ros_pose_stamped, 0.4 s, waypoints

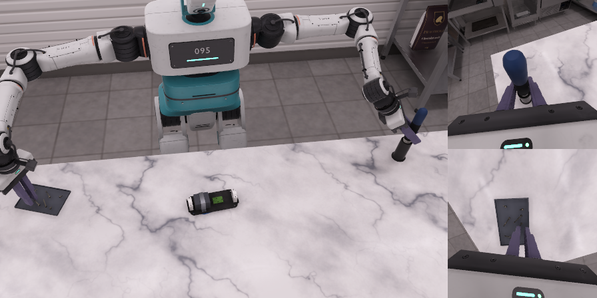R 400 -586 801, 0 0 -100, 85 -53 0, 11. L 395 680 872, 18 68 -71, 96 -27 0, 31. Base. Camera 1164 -101 1821, -65 11 -76, 16 99 0
right_pose: {position: {x: 0.4003, y: -0.5858, z: 0.8014}, orientation: {x: 0.874, y: 0.487, z: 0.000, w: 0.001}}
right_gripper: {position: 0.0113}
left_pose: {position: {x: 0.3946, y: 0.6798, z: 0.8721}, orientation: {x: -0.735, y: -0.559, z: -0.303, w: 0.234}}
left_gripper: {position: 0.0306}
base: {forward: 0.0000, left: 0.0000, turn_left: 0.000}

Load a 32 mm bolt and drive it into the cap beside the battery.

right_pose: {position: {x: 0.3905, y: -0.5850, z: 0.7988}, orientation: {x: 0.939, y: 0.344, z: 0.000, w: 0.001}}
left_pose: {position: {x: 0.3955, y: 0.6794, z: 0.8720}, orientation: {x: -0.735, y: -0.560, z: -0.305, w: 0.232}}
left_gripper: {position: 0.0000}
base: {forward: -0.0001, left: 0.0000, turn_left: 0.000}
